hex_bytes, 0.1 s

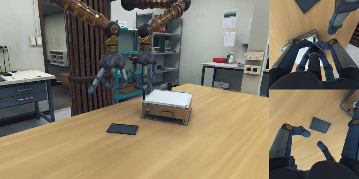R -106 227 892, 0 100 0, 82 0 -57, 40, tips 0 -30 163, 146 0 158, 0 30 163, -146 0 158. L 58 220 1027, 1 100 0, -100 1 -1, 23, tips 0 20 177, 19 0 176, 0 -22 178, -23 2 178. Base. Camera 1198, 0 25 97, 100 -1 0

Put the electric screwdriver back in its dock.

800800800800800800CB38008008008008008008008008008008008007FE8027CB800800800F63800800800800800800800800800800800800800800800
